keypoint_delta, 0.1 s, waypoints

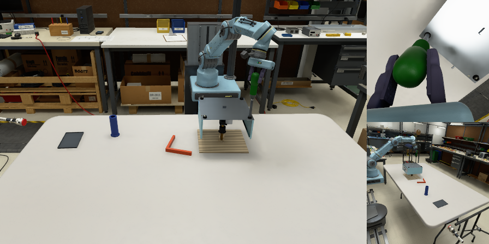R 299 426 1152, -23 93 -30, -78 1 62, 34. Base. Camera 811, 0 49 87, 100 -1 0

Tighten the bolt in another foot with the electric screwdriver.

R500506498473500521526499479 B500500500
